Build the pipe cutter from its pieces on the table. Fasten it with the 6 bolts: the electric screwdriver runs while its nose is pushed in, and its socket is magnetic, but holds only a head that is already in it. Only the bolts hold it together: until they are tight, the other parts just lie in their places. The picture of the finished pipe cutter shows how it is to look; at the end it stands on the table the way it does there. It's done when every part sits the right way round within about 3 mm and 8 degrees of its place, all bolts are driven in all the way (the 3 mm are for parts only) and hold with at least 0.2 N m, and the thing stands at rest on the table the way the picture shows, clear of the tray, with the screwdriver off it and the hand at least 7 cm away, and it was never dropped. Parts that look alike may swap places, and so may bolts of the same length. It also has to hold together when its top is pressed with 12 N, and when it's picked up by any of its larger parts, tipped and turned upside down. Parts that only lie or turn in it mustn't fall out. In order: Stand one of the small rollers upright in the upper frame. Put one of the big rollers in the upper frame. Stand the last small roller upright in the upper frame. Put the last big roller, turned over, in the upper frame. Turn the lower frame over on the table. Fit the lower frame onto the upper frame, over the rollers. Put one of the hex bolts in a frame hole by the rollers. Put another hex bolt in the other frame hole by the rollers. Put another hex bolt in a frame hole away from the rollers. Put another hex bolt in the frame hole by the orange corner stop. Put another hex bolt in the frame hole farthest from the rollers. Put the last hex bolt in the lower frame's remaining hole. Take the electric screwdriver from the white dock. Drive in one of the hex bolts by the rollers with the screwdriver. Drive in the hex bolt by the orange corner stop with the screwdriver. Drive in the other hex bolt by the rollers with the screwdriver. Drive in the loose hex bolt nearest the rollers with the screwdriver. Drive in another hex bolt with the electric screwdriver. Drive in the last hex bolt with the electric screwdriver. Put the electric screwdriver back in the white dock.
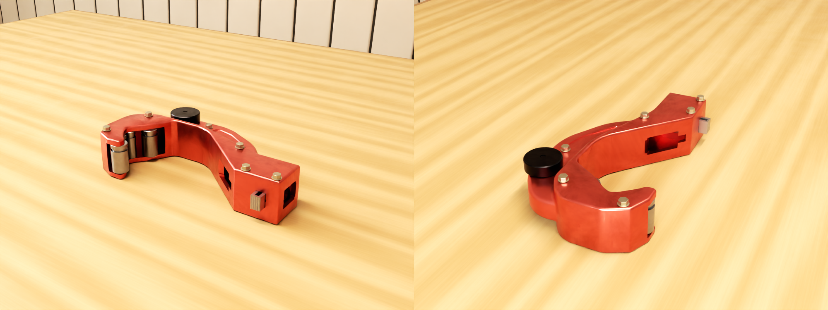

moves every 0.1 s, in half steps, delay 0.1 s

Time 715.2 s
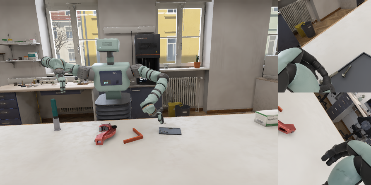C513 R370552522500600500539500408056t513505604i518573605m503574605e308505597 L537614513540591488471500404000t515466590i516454591m506463557e542542551

hold
hold
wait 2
R502498502 B500499500
B500491500
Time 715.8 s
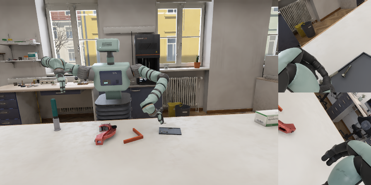C513 R369552522500600500539500408056t513505604i518573605m503574605e308505597 L537614513540591488471500404000t515466590i516454591m506463557e542542551

R500498502498502500500 B500478500
B500464500
R482502502500500498500 B499453500
B499445500
